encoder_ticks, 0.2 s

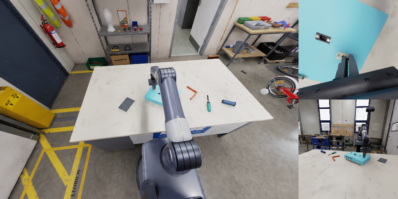R joints -2 79 37 0 64 -3, 700 26 80, -1 0 -100, -9 100 0, 6. Torso joints 586. Base. Head -6 54. Camera 15 146 843, 58 -6 -81, -10 -99 0
2022,2949,2470,2048,2774,2013,6,586,0,0,2048,1981,2662

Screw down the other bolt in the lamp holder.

2023,2948,2469,2051,2776,2317,0,586,0,0,2048,1980,2662
